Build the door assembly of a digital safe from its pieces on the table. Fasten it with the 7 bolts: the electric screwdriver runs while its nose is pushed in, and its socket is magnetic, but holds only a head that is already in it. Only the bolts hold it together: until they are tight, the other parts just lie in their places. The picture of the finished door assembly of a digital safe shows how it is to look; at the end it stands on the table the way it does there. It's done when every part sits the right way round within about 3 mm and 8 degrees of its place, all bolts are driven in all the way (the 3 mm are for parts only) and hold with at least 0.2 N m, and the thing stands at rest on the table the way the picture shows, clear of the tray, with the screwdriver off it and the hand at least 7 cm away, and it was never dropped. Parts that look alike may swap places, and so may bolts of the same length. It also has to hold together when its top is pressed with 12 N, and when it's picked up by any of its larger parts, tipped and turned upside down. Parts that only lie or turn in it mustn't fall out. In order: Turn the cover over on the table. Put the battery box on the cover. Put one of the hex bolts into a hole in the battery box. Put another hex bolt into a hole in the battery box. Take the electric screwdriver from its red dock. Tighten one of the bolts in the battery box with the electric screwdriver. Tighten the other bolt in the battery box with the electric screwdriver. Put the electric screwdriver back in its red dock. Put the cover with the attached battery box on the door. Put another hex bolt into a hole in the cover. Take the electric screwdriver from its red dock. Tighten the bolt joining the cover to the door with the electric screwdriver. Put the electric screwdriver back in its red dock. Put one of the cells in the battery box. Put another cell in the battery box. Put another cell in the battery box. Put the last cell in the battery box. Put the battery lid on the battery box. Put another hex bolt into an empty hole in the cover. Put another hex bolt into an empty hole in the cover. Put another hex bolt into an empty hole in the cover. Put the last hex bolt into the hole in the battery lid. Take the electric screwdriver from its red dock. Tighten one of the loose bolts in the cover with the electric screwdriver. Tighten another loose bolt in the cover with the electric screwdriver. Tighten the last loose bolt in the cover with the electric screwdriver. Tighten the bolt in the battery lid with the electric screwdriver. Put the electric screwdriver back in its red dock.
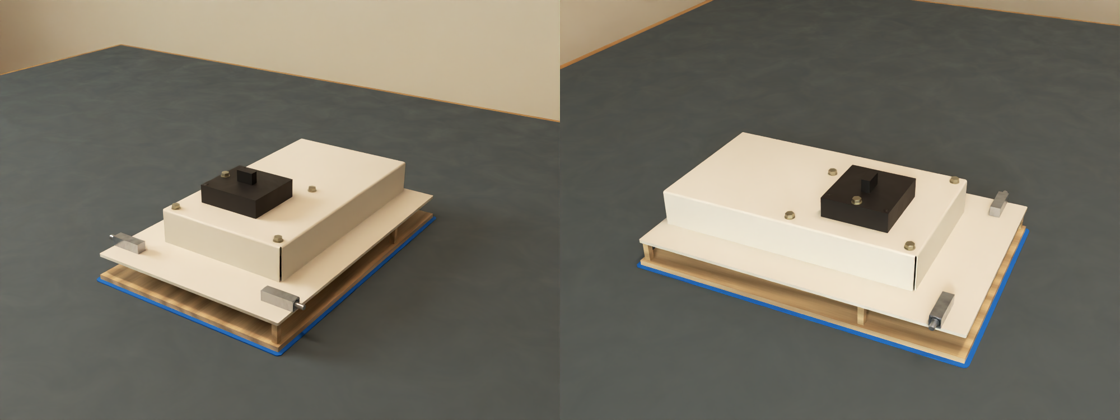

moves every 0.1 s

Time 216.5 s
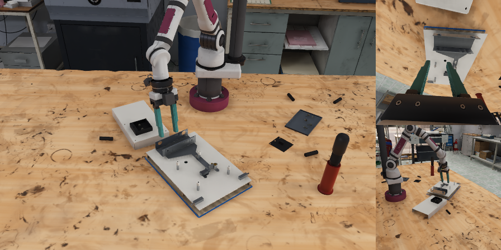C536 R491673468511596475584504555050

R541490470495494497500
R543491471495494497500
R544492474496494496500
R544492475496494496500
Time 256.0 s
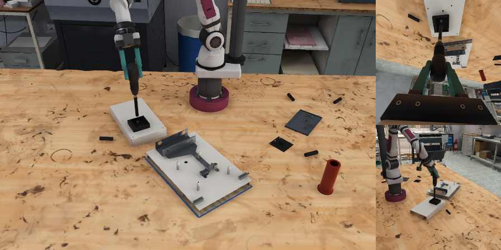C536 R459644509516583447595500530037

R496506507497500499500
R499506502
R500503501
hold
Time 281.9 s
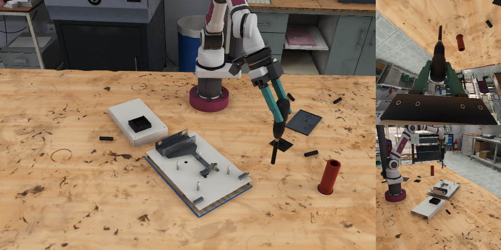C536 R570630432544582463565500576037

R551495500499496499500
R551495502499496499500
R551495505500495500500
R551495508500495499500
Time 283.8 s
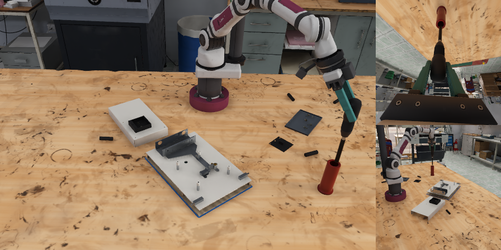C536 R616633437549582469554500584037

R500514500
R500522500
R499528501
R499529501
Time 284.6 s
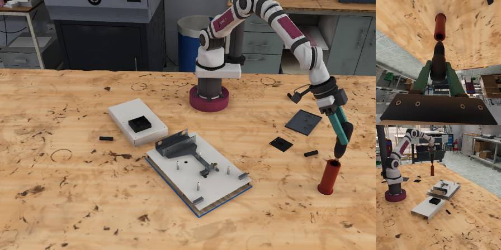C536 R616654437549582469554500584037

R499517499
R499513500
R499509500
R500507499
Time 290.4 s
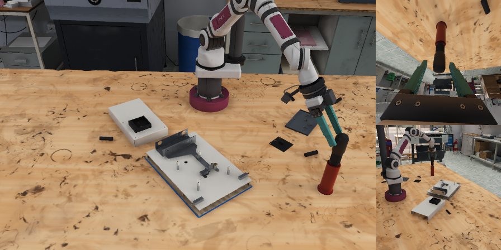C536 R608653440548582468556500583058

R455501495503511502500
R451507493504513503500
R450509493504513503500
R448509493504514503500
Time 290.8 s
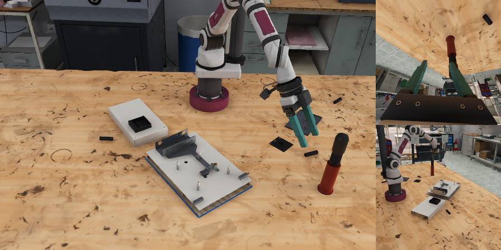C536 R588655437540584464569498572058

R447510495505514503500
R447510498505514503500
R448509501504515503522
R448508502504515503500
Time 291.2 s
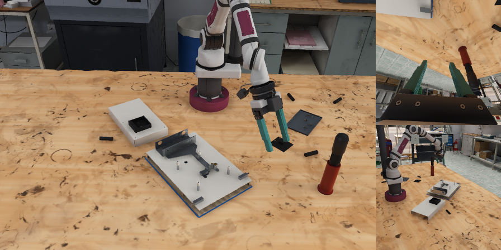C536 R566658436530587462582496556059

R448509504505515503500
R448509506505515503500
R448510508505515503500
R449511510505515503500
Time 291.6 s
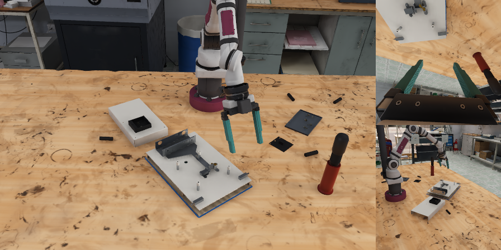C536 R544662439520591463593495537080

R450511512505515502500
R449510514505516502500
R449509517506516502500
R452509519506516502500
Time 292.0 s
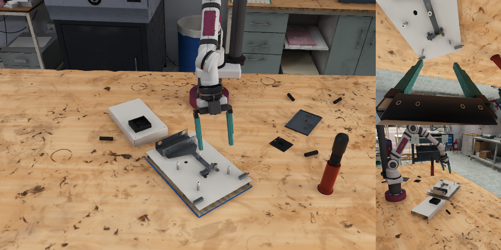C536 R522666445510593466599495515080

R454510520506517501500
R454511522506517501500
R454511526506517501500
R456509530506517501500
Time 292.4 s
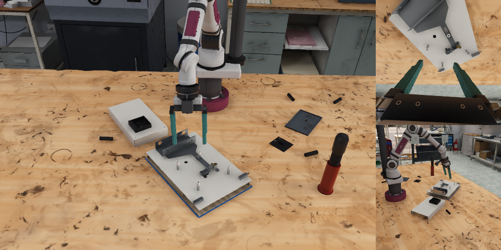C536 R505670453504596471600494494080

R458509533506517501500
R460510534506517500500
R462511535506518500500
R464511536507518500500
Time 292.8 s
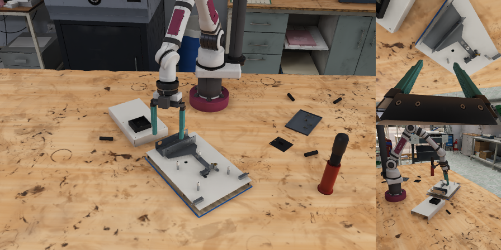C536 R488674467498598478595494469080

R466511537507518499500
R469512538506518499500
R473512539506518499500
R474511540506518499500
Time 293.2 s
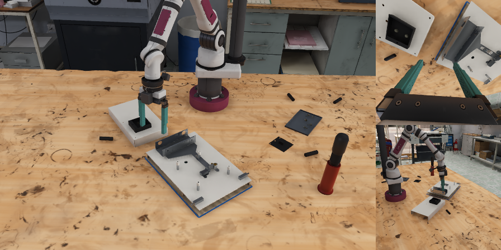C536 R473680485496599488581496442080

R476510541506518498500
R479511542506518498500
R482512541506517498500
R485511535505515498500
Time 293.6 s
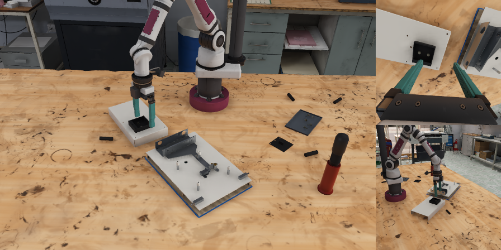C536 R464683500498600494566497425080

R489508528504512498500
R493505519504508499500
R496503512503504500500
R499502506501502500500
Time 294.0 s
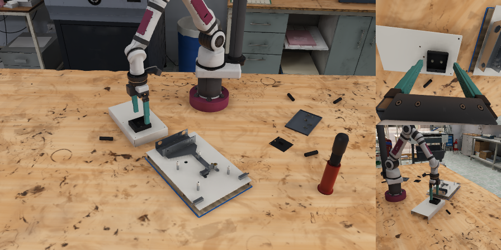C536 R460687511500600500553500416080

hold
R500500501
R499500500501500500500
hold
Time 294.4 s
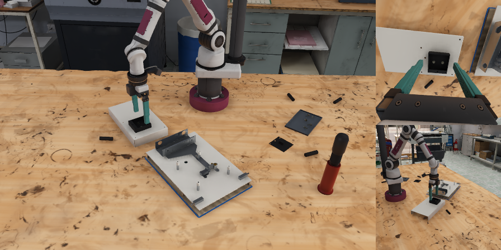C536 R460687512500600500553500415080

R500500500
hold
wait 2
R500503500500500500492
R500509500
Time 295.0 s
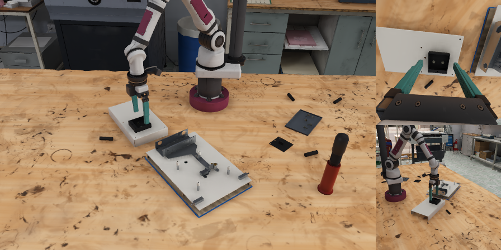C536 R460687512500600500553500415077

R500513500
R500514500
R500513500
R500511499
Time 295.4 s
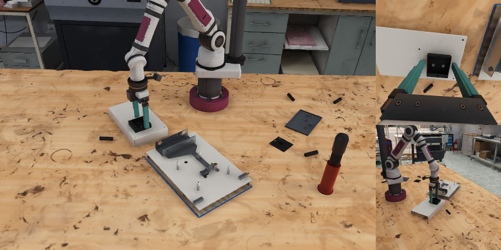C536 R460693512500600501553500415072

R500508499
R500504500
hold
hold
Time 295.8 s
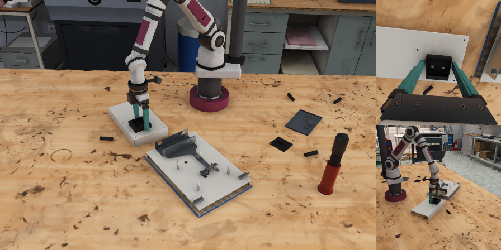C536 R460695512500600500553500415072

R500500500500501500460
R500500500500501500460
R500500500500500500460
R500500500500499500460
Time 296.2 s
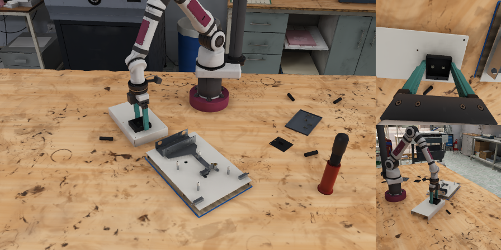C536 R460695512500600500552500415061

R500500500500500500490
R500500500500500500490
R500500500500500500490
hold
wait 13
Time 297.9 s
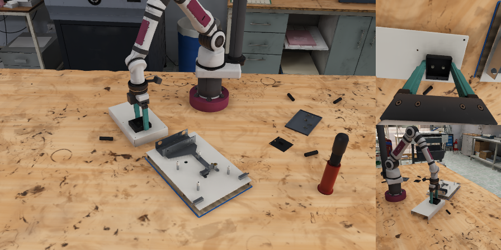C536 R460695512500600500552500415061

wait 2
R500498500
R500492500
R500483500
R501473499
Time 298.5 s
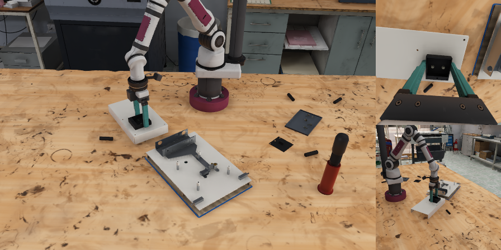C536 R460691512500600500552500415061

R503468497
R508468490
R514471483500499500500
R520475475
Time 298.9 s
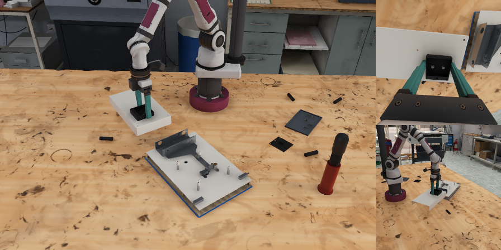C536 R465678506500600500553500415061

R524481471500499500500
R528485469
R530487467
R530490466499499499500
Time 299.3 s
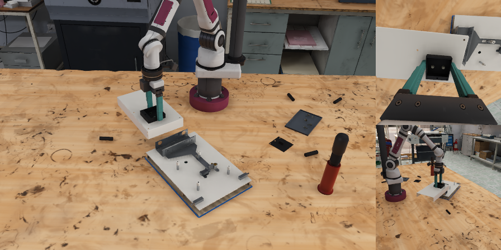C536 R476672493500600501553501415061

R531492465
R531493466500499500500
R530493467500499500500
R531493466
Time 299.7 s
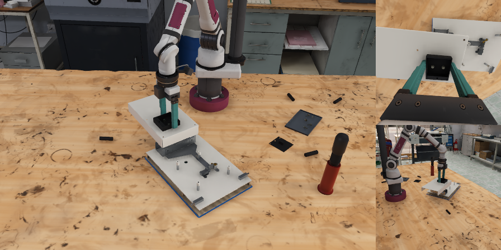C536 R489669479500600501554501416061

R531492466499499499500
R530494467
R530495467499498500500
R531497467
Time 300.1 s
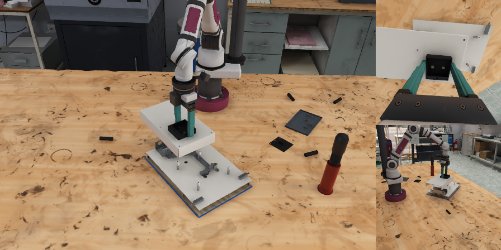C536 R502667464500600500556500417061

R531499467
R529505467
R525510470500499499500
R517515479
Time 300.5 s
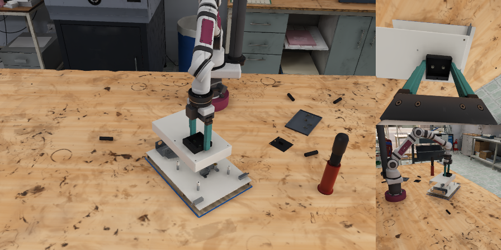C536 R513670451501600501556500417061

R510518487
R504517494
R502512498
R501506500
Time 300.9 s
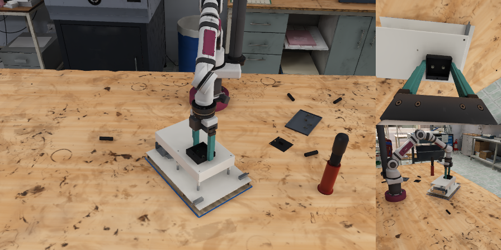C536 R515677449501600500556499417061

R500501500
hold
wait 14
R499499501
R498500502500499501500
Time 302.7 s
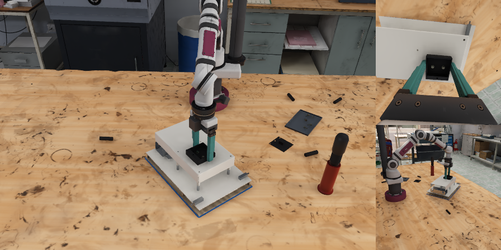C536 R514677449501600500557499418061

R499501503
R501502502499500502500
R502502502
R501501501500500502500
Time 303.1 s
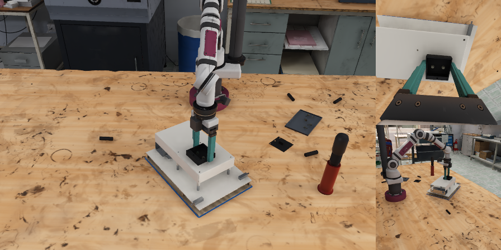C536 R515679450499600498557499418061

R500502501
R500503501500500501500
R499502500
hold
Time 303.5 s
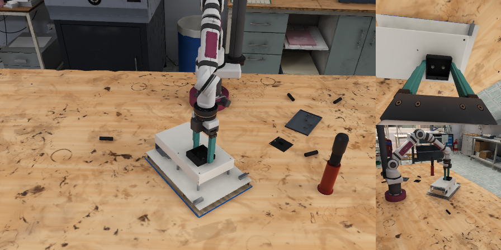C536 R515680450498600497557499418061

R499499499
R499499499
R499500500501500500500
R499501500
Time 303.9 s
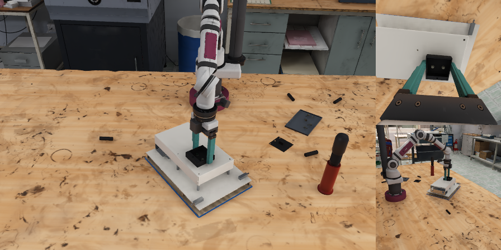C536 R514680450498600498557499418061

R499502500501500499500
R499503500502500499500
R500504500
R501504500501499499500
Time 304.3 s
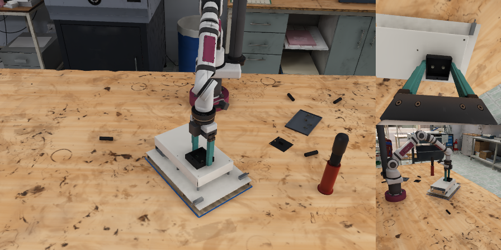C536 R514682450500600499557500418061

R500504500
R499504500
R499503500
R500503500
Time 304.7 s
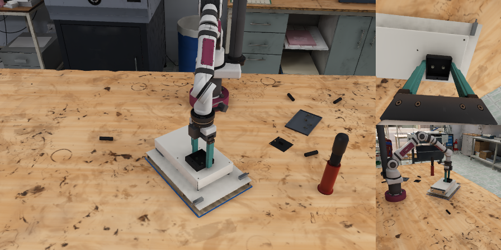C536 R514684450501600500557500418061

R500504500
R500504500
R500504501
R500504501
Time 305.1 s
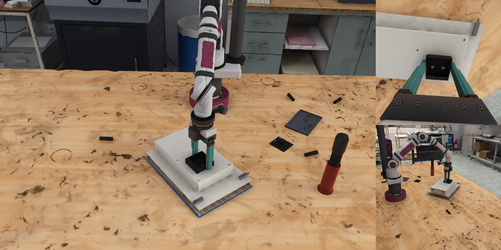C536 R514687450501600500557499418061

hold
hold
hold
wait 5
R500499499
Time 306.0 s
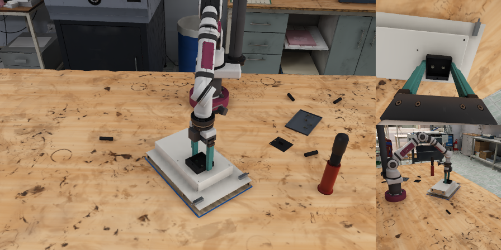C536 R514687450501600500557499418061

hold
R500500499
hold
R499500500
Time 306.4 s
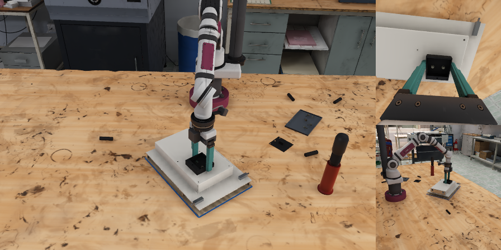C536 R514688449501600500557499418061

R499501500
R500501500
hold
hold
R500500500
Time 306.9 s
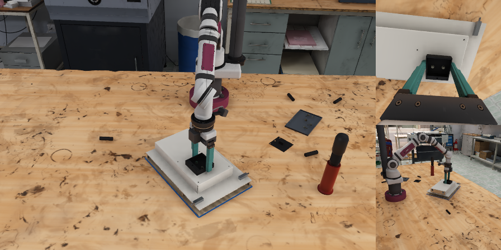C536 R514688449500600500557500418061

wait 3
R500500499500500500500
hold
R500500500500500500514
R500500500500500500511
hold
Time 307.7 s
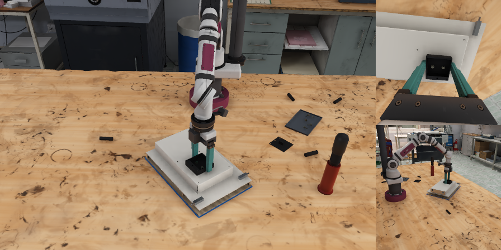C536 R514688449500600500557500418062

hold
hold
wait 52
R500496500
R500488500
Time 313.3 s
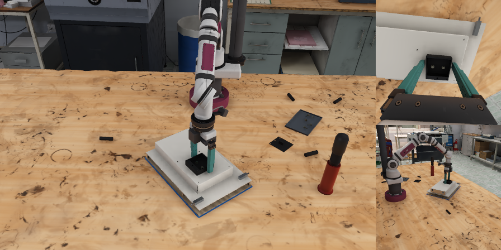C536 R514688449500600500557500418072

R503482501
R508479504500499499500
R518484510501498496500
R530494516502498493500
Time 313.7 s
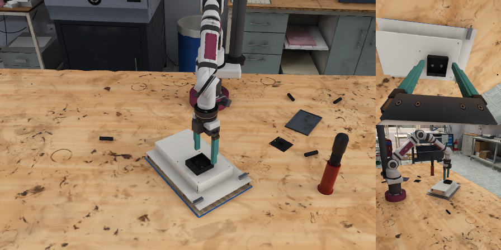C536 R518680451503600500558499419072

R538502521502497491500
R543505525503496490500
R544506527503496490500
R544506528504497489500
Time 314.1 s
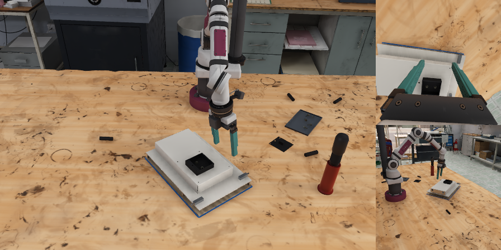C536 R536682461515599504562493421072

R543506529505496489500
R542506529505496488500
R541506530506496488460
R542507530506496488460
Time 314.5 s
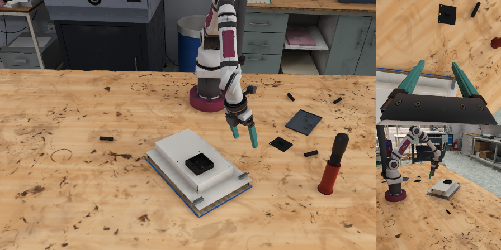C536 R552684472528595510564489424072

R541508531507495488460
R540509532508495488460
R540508533509495489500
R541507533510495489500
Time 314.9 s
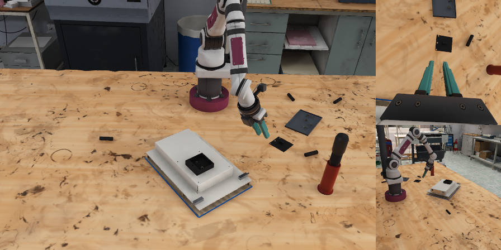C536 R571688487543587524568486428019

R541506532510495489500
R540506532511495489500
R540507531511496490500
R540507531511496491500
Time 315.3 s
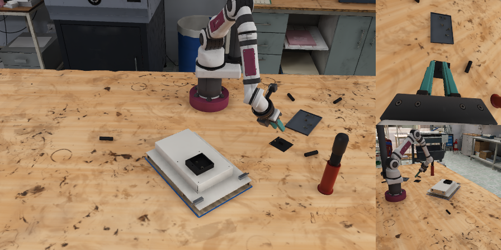C536 R589691500552576539571487431019

R539506531512495491500
R538506531512495492500
R539506531512496493500
R539506531512496494500
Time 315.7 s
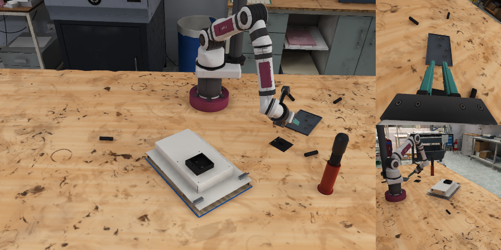C536 R606694514556562555575491434019

R538506531512496495500
R537506531512496495500
R534505530511497496500
R529504528509498497500
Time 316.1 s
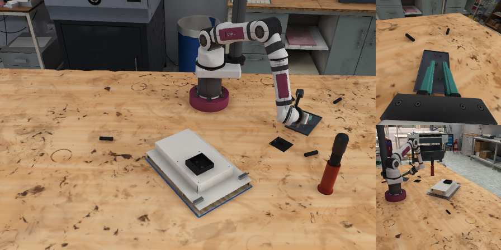C536 R620696525555550567578496438019

R524503522507498498500
R517502515505499498500
R510501509503500499500
R505501504
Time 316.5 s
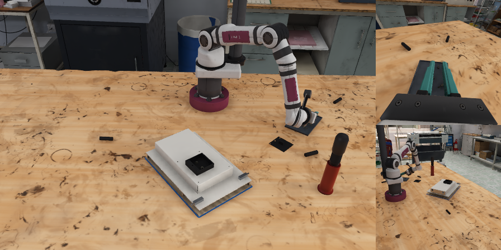C536 R629697534555542573580500440019

R502501501501500500500
hold
hold
hold
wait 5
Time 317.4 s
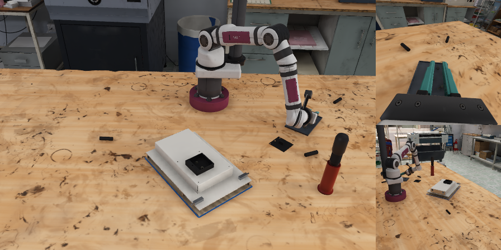C536 R630698534555541573580501440019

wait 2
R501502501500500500494
R502506503
R503508504
R503507503
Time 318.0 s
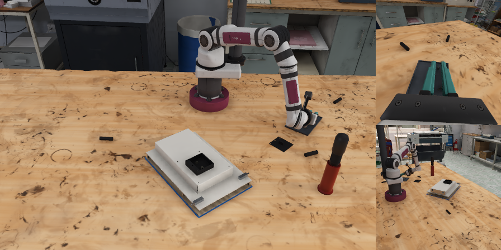C536 R630699535554541573580501440013

R502507501
R501507501
R500506501
R500505500
